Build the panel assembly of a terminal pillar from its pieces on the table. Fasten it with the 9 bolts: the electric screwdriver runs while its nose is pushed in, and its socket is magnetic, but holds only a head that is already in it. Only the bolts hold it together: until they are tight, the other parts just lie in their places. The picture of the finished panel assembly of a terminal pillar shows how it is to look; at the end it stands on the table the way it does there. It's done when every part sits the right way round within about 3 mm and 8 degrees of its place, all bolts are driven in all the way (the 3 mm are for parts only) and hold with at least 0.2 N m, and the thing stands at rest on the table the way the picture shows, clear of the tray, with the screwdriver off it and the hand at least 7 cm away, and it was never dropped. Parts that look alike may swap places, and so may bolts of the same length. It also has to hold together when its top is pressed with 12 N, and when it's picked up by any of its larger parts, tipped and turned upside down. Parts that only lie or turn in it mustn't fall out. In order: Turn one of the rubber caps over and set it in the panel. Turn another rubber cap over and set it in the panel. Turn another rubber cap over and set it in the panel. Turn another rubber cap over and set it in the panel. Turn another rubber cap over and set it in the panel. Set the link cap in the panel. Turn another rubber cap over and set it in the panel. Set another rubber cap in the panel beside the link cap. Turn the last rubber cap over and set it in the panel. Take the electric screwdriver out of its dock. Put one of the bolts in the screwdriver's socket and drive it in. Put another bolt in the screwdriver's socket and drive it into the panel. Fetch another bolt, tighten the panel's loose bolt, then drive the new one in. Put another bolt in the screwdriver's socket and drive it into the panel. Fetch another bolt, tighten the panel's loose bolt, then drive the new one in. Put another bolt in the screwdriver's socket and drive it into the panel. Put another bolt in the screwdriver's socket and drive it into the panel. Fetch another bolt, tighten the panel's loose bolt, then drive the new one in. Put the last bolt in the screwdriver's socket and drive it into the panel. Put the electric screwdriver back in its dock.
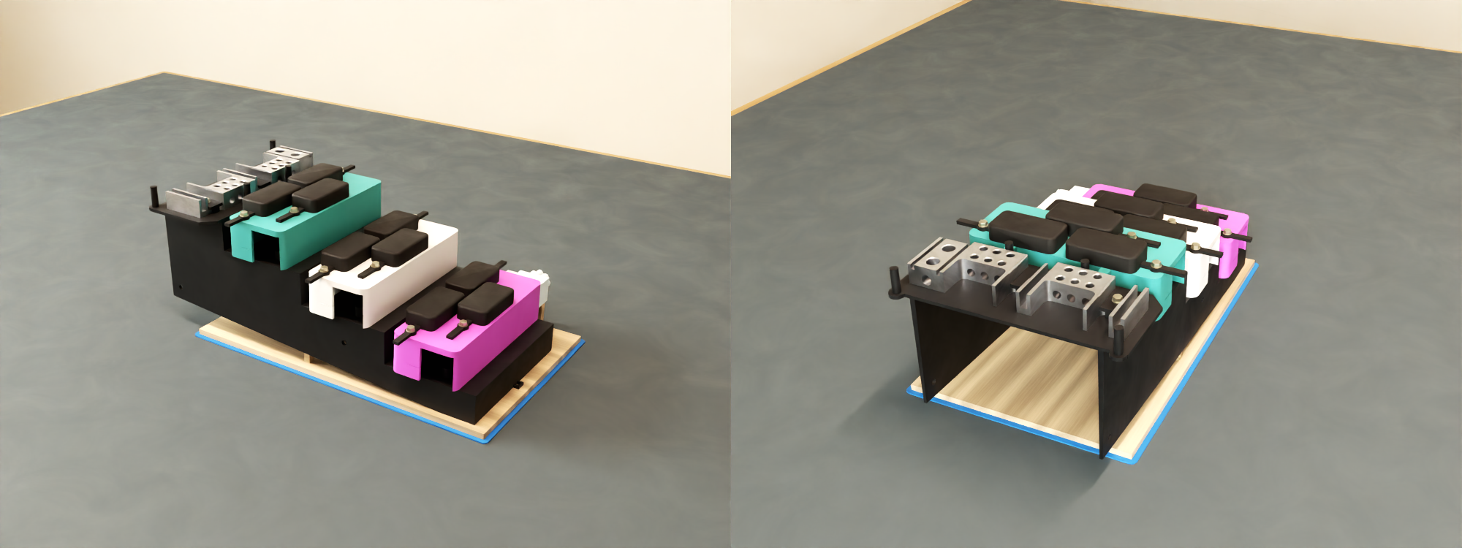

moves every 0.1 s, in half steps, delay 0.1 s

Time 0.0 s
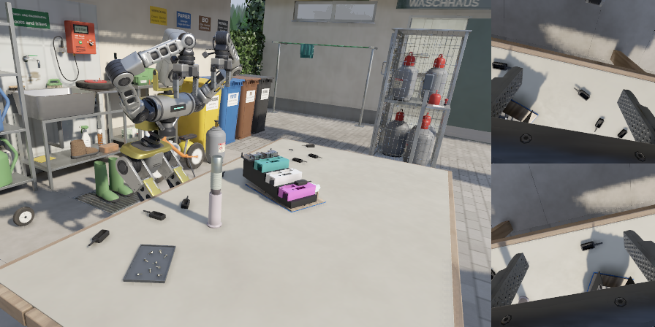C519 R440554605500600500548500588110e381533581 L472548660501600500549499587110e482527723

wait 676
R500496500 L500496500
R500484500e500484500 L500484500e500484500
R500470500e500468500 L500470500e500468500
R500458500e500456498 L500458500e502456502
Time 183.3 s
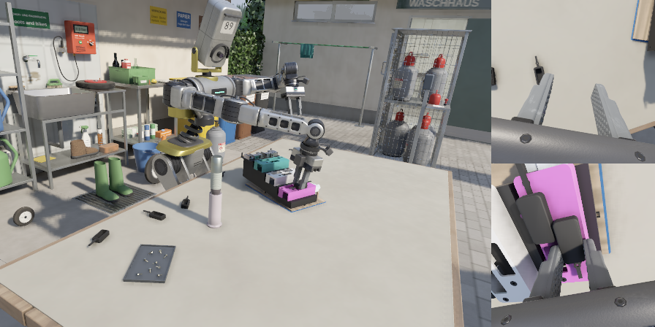C519 R555618534486599505558513420024e494555550 L562573649517594471414500449045e546546732

R507506505505500493500
R507506505504500491500
R507506505504500491500
R508504501
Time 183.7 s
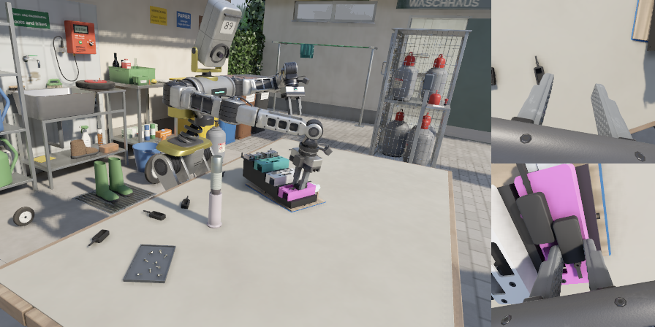C519 R555618534489599507558513420024e492556547 L562573649517594471414500449045e546546732

R508504499
R507504495501502496500
R507506493499502494500
R506506491495502493500
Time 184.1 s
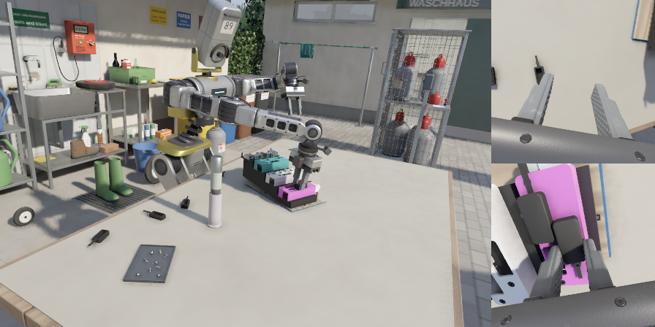C519 R555618534490599510559513421024e491556546 L562573649517594471414500449045e546546732

R504506491490502492500
R505506493490502492500
R503506493493504493500
R503506495495504495500
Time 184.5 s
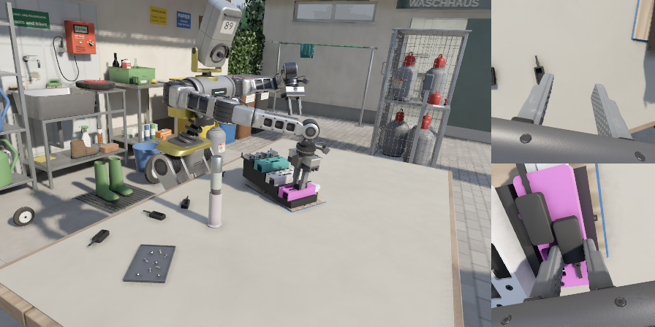C519 R555618534495600505559507420024e488555541 L562573649517594471414500449045e546546732

R501506496495502495500
R500506498493502495500
R498506500495500495500
R498506500497500496500
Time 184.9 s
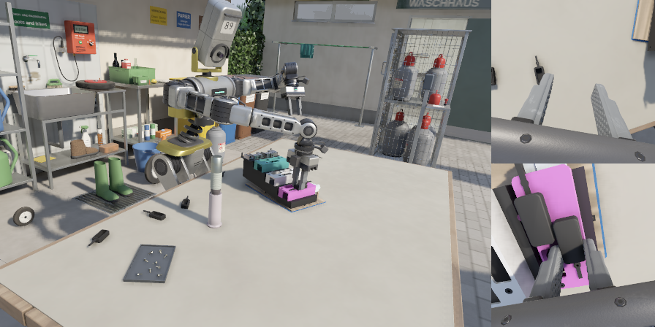C519 R555619534498600501559502419024e485554539 L562573649517594471414500449045e546546732

hold
hold
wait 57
R498506500500500500515
R498506500500500500507
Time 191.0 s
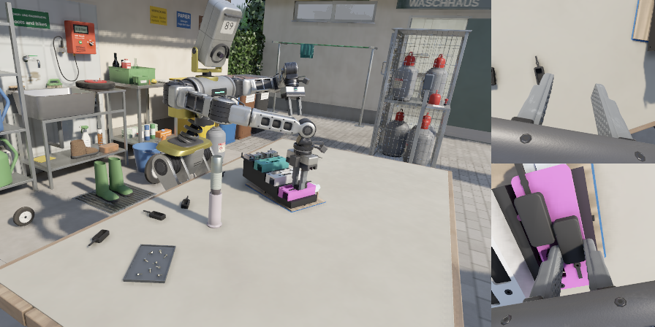C519 R555619534499600500559500419024e484554538 L563573649517594471414500449045e546546732

hold
hold
hold
hold
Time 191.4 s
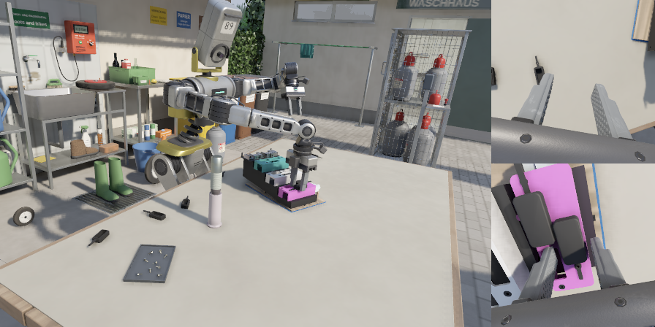C519 R555619534499600500559500419039e484554537 L563573649517594471414500449045e546546732

L498500498
R500494500 L491504494502502500500
R502486500 L481510487502506500500
R502482500 L467518476502512500500
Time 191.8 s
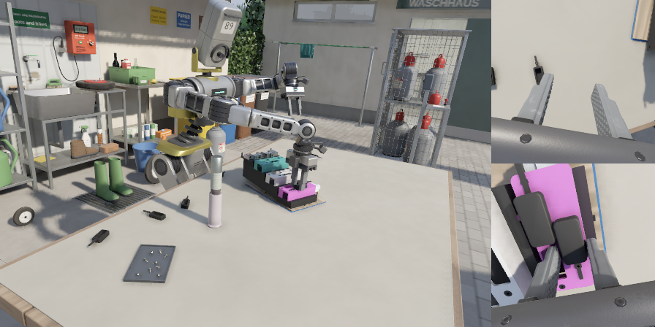C519 R555619534499600500559500419031e484554537 L562573648517594471414500450045e547546732

R500484500 L453524464504516499500
R498484498 L439530454504520499500
R496482499500502500500 L429538446504522501500
R488472502500510498500 L423540445504524501500
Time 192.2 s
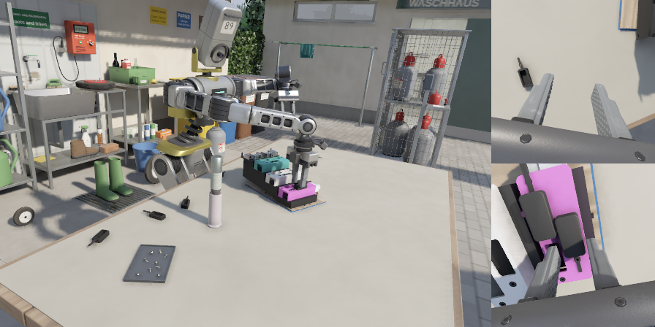C519 R555615534499600500559500419031e484552537 L552579641514595472408502460045e551547725

R477462506499516496505 L421538445504524501500
R461452511497526492500 L423538445504524501500e530504417
R448448516496534491500 L426540442502524502500
R434446516498542488500 L428540440502526500500
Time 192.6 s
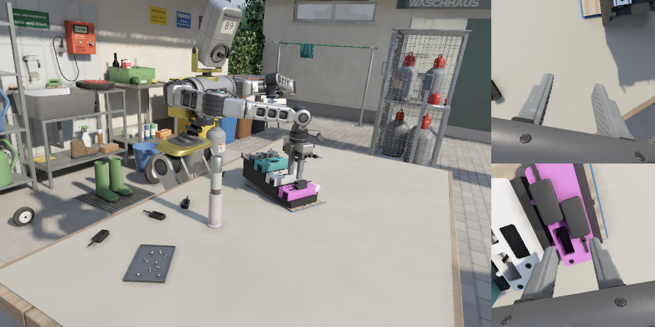C519 R550607535503600498548497413036e477548531 L535587628508596473403502478045e559548708

R424446516497546486500e415466459 L426538440502526500500
R424448516497548484500 L424538443502524502500e504514398
R426448518499548486504 L425540447502524502500
R426446518503548485500 L425540445502524500500
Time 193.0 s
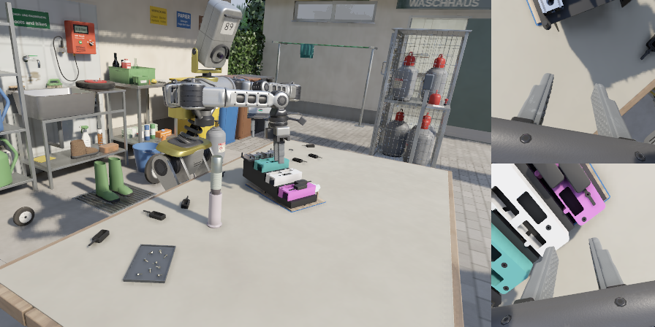C519 R534595539512599493516491402036e458541522 L518596615503597474400502497045e561552685

R426446518503548483500 L421540443500524502500
R426446518503546483500e424482487 L421538443500526502500
R428448517503546483504 L427536446500526502500
R435454514505542483500 L427536444498524502500
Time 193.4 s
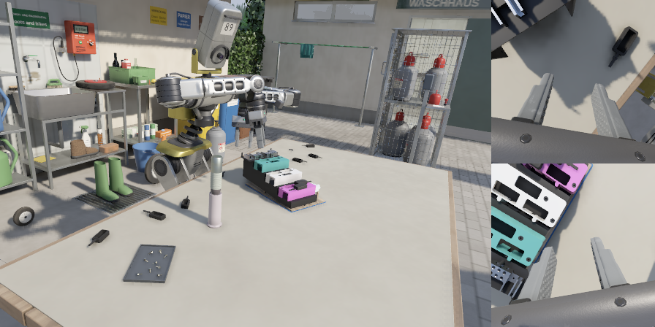C519 R518583542522597488479492402040e441537518 L501605602498597476401502516045e557556663

R447462512506534487500 L427536444498524502500
R461472509504524491500 L429538446500524500500
R473482507503516493500 L434544451500520500500
R486492503502508498500 L448544461498516502500
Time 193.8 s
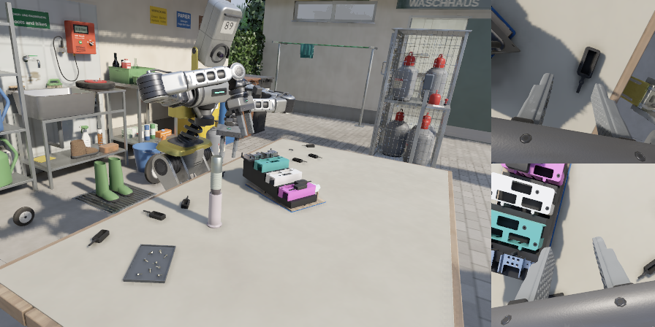C519 R506575545529594484454499411044e430536518 L485613590492597477406501534045e547561646

R496498501 L467542474498512502500
L483534487
R500500500500500500500 L493524495498502500500
L498512500
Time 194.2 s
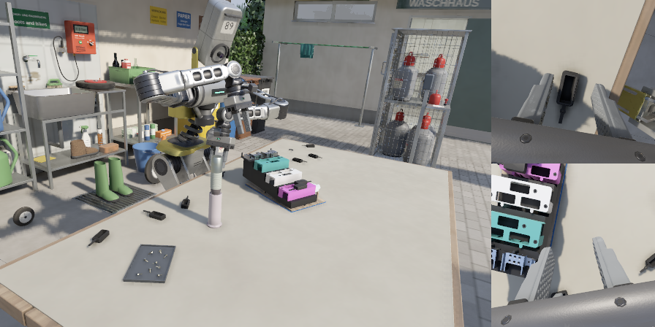C519 R504574545529594484451500413044e428536518 L477622584490597477409500542045e541566639

hold
hold
hold
hold
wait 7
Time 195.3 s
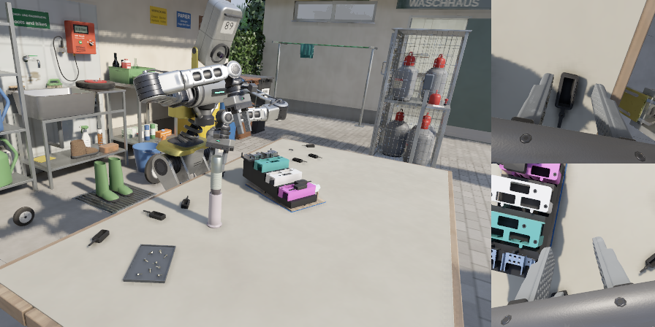C519 R504574545529594484451500413044e428536518 L476624584489597477409500542045e541567639

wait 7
L500504500
L502514502
L505524503
L505530503
L503530504
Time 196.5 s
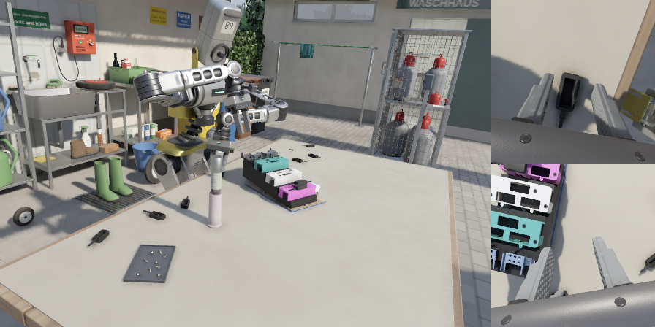C519 R504574545529594484451500413044e428536518 L477627584489597477410500543045e541568639

L502526502
L502518500
L500516500
L500514500
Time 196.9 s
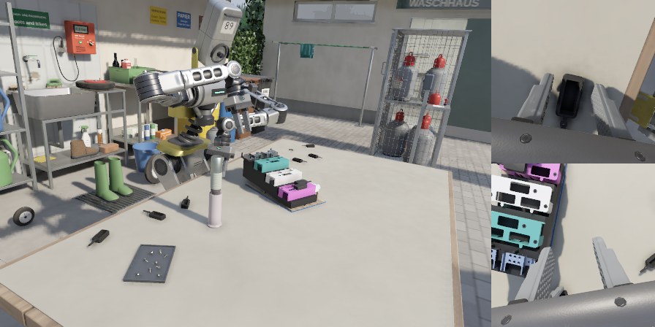C519 R504574545529594484451500413044e428536518 L477632585489597477410500543045e541571640

L500508500
hold
hold
L500500500500500500460
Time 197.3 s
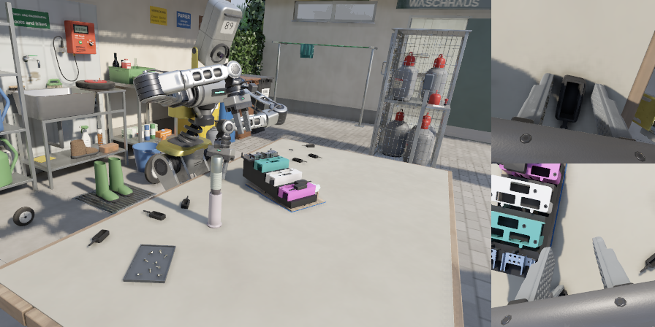C519 R504574545529594484451500413044e428536518 L477634585489597477409500543045e540572641

L500500500500500500460
L500500500500500500460
hold
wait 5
L500492500
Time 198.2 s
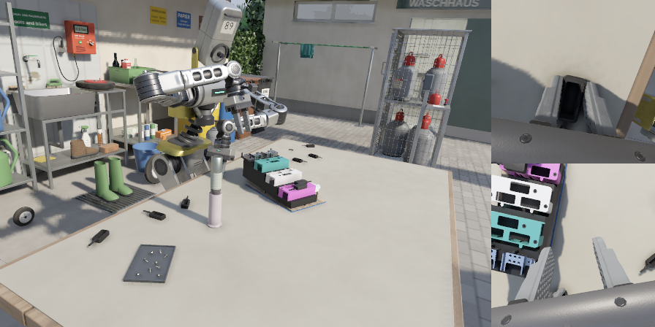C519 R504574545529594484451500413044e428536518 L477634585489597477409500542025e540572641

L500484500
L502472500
L502460500
L500454500
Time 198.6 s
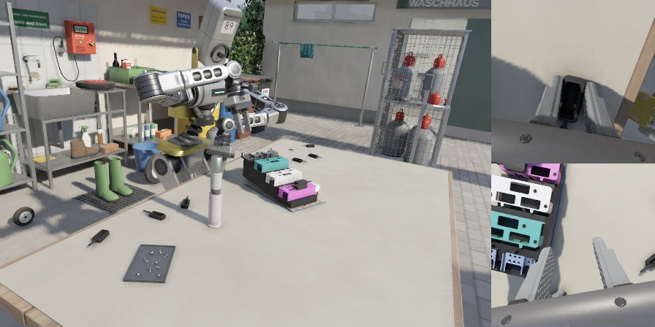C519 R504574545529594484451500413044e428536518 L478631585489597477409500543025e541570640

L500456502
L498466500
L500478500
L498490500
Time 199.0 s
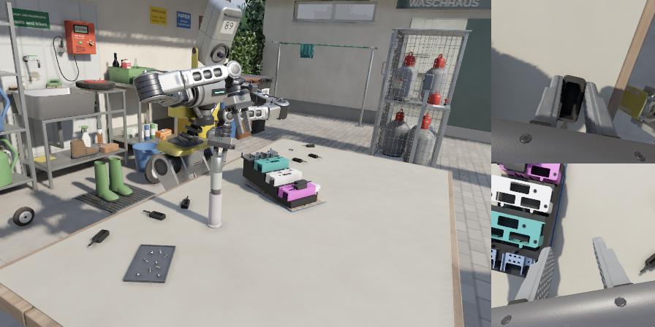C519 R504574545529594484451500413044e428536518 L478622585489597477409500542025e542566640

hold
hold
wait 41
L500498500
R502500502504498499500 L506492499496498501500
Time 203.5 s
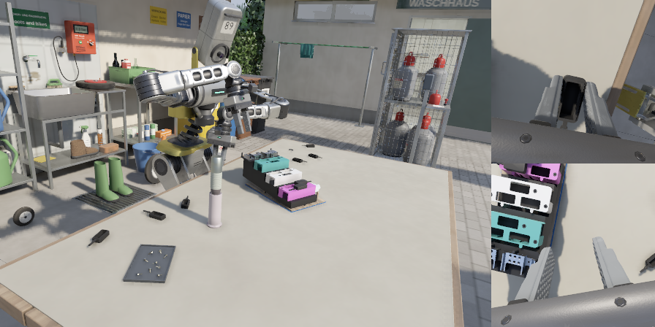C519 R504574545529594484451500413044e428536518 L477620585489597477409500542025e542565640

R503500506509494496500 L514484497492494503500
R508500513517490495500 L525472493485486509500
R515500518525486493500 L537458491480480514500
R522500522534480488500 L548444487473474519500
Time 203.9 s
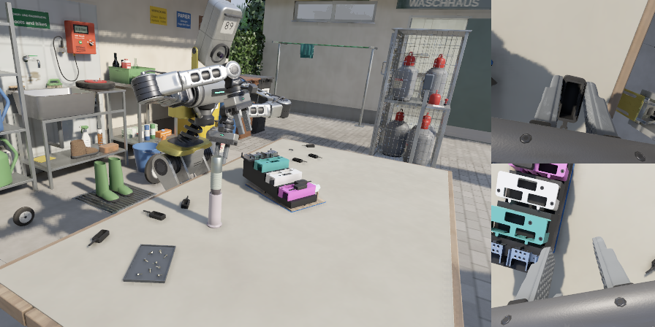C519 R505574547532594492455508411044e426538518 L480617584488595470407500537025e545565643

R525498526540476485500 L556432484470470524500
R527494526541476480500 L556426484467470528500
R529494527543476478500 L554426484465470531500
R529494527542478476500 L555430488467472532500
